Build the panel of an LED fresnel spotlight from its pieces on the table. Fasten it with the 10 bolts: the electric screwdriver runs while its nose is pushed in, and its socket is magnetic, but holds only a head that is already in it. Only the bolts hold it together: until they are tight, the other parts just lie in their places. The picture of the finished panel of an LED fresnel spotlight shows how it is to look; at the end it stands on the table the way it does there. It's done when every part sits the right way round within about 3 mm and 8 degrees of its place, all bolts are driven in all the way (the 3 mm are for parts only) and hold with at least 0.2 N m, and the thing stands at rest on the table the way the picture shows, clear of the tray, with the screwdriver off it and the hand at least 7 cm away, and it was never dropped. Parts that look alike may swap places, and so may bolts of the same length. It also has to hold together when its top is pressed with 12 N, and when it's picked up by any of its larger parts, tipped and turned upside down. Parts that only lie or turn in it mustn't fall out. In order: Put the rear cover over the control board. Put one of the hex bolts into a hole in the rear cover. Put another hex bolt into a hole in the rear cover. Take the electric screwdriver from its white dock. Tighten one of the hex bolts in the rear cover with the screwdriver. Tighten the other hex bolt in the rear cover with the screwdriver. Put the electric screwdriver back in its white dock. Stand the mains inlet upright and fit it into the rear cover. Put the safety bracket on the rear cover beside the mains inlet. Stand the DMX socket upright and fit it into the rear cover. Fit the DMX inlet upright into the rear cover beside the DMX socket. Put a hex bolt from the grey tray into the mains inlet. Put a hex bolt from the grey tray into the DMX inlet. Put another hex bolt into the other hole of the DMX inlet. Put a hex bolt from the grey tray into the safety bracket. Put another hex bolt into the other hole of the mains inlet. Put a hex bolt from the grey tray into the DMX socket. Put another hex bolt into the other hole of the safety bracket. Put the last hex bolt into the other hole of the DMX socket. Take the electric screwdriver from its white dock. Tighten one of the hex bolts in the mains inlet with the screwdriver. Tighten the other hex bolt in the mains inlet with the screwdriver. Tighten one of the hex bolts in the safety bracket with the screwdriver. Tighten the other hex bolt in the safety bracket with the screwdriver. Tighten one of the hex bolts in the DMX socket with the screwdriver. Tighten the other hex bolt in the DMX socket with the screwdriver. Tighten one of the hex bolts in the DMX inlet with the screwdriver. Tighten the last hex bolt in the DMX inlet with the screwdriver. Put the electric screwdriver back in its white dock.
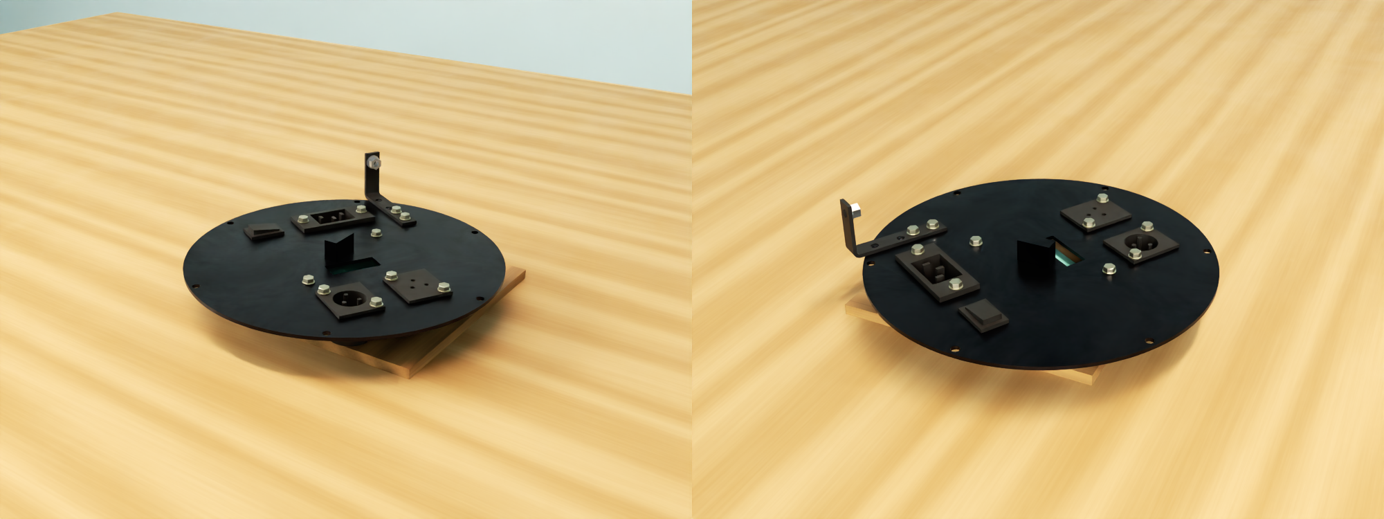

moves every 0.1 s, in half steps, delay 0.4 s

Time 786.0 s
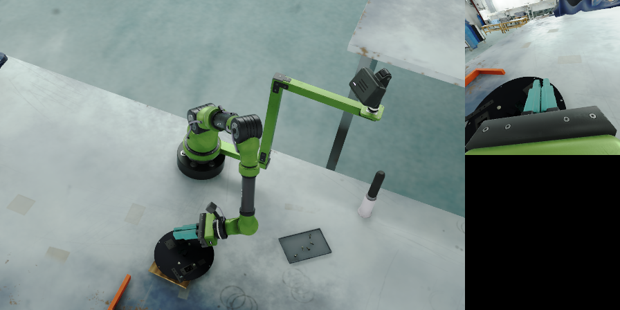C548 R493892511406534503503500600006e540803543

hold
R498500499
R498500499
hold
hold
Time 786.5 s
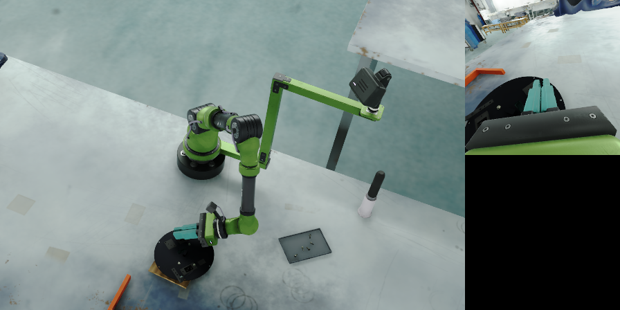C548 R493892512406534503503501600006e540803543

R499500497
hold
hold
R500500500
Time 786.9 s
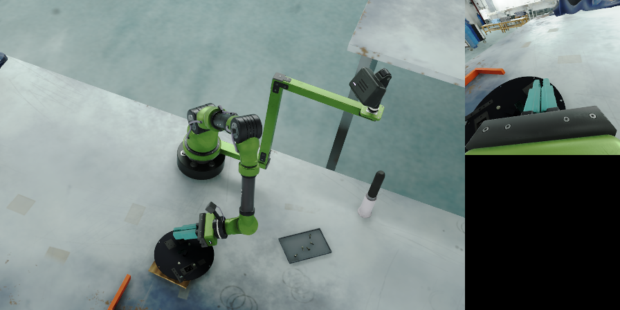C548 R493893512406534503503500600006e540803543

R502500501
hold
hold
hold
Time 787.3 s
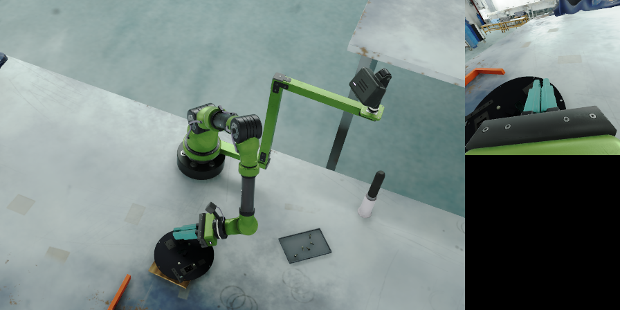C548 R493893511406534503503500600006e540803543

hold
Re519504507
hold
hold
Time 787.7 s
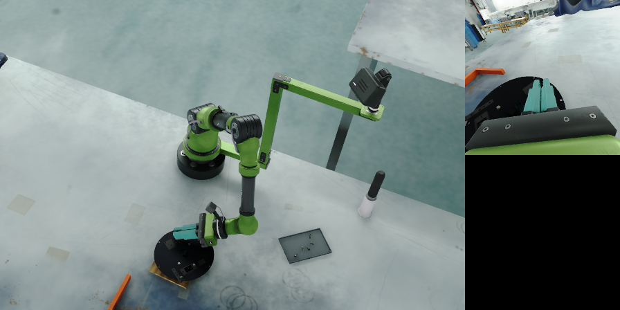C548 R493893512406534503503500600006e540803543

hold
hold
hold
hold
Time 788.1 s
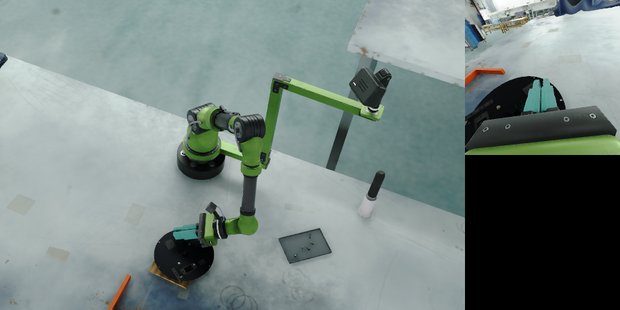C548 R493893512406534503503500600006e542803544

hold
hold
hold
hold
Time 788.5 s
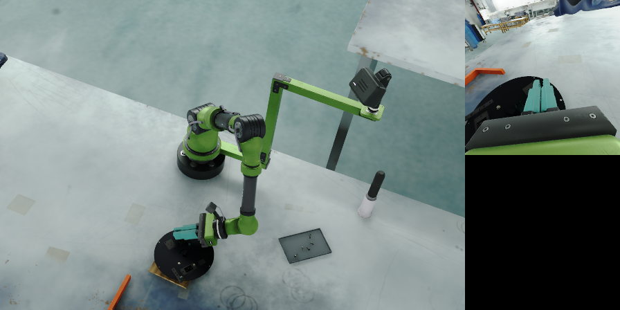C548 R493893512406534503503500600006e542803544

hold
R500502500
hold
R500504500
hold
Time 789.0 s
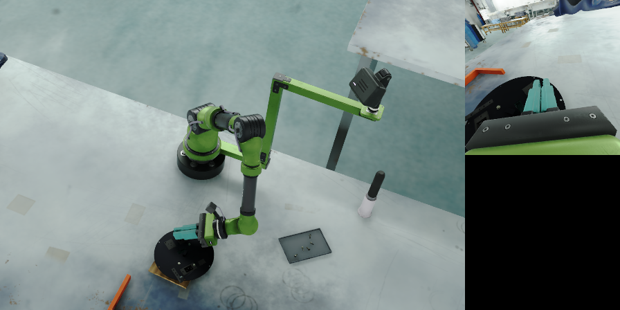C548 R493893512406534503503500600006e542803544

hold
hold
hold
hold
